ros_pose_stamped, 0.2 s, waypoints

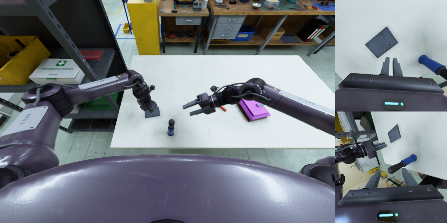R 421 -112 240, -1 79 -61, -13 -61 -78, 62. L 492 108 107, 3 -11 -99, -53 -85 8, 9. Base. Head 0 60. Camera 122 -1 749, 50 0 -87, 0 -100 0
right_pose: {position: {x: 0.4205, y: -0.1121, z: 0.2403}, orientation: {x: -0.897, y: 0.057, z: 0.031, w: 0.438}}
right_gripper: {position: 0.0616}
left_pose: {position: {x: 0.4923, y: 0.1085, z: 0.1075}, orientation: {x: 0.960, y: -0.272, z: 0.030, w: 0.051}}
left_gripper: {position: 0.0092}
base: {forward: 0.0000, left: 0.0000, turn_left: 0.000}
head: {pan: 0.000, tilt: 1.048}

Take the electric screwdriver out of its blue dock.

right_pose: {position: {x: 0.4078, y: -0.0888, z: 0.2339}, orientation: {x: -0.948, y: 0.044, z: 0.018, w: 0.314}}
left_pose: {position: {x: 0.4937, y: 0.1126, z: 0.0958}, orientation: {x: 0.984, y: -0.175, z: 0.007, w: 0.014}}
left_gripper: {position: 0.0096}
base: {forward: 0.0000, left: 0.0001, turn_left: 0.000}
head: {pan: 0.000, tilt: 1.049}
